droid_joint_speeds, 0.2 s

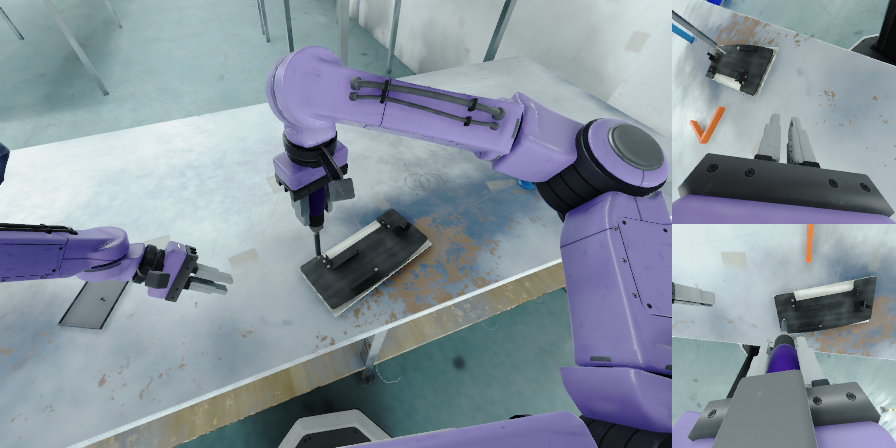R joints 104 24 96 98 -36 -120 87, 454 -19 260, 4 2 -100, 51 -86 0, 37. L joints 137 39 6 113 31 -46 13, 433 180 85, -2 -73 -68, -60 55 -58, 14. Torso joints 685. Base. Camera 126 -11 635, 61 -8 -79, -14 -99 0

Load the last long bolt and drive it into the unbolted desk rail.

[-0.23, 0.36, 0.07, -0.06, -0.18, -0.08, -0.40, 0.99, 0.26, 0.21, -0.19, 0.05, -0.56, 0.16, -0.86, 0.85, -0.009, 0.000, 0.000, 0.00]
